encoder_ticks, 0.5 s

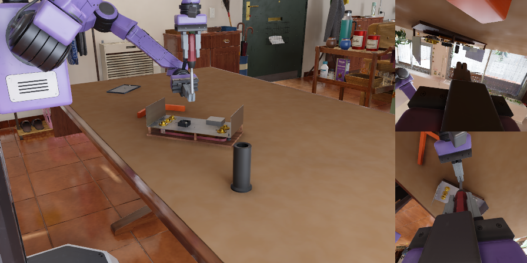R joints 139 2 39 78 -2 -85 -13, 535 -38 990, 0 0 -100, 97 -22 0, 28. L joints 100 17 39 70 54 -72 73, 538 -26 843, -21 -94 -27, 98 -22 0, 1. Torso joints 662. Base. Camera -7 -1072 1155, 45 82 -35, 88 -48 -2
3632,2066,2490,2932,2020,1085,1904,28,3180,2238,2491,2844,2666,1231,2878,1,662,0,0,2048

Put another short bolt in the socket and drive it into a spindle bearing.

3632,2067,2491,2933,2020,1086,1905,0,3181,2237,2491,2844,2666,1232,2878,16,662,0,0,2048
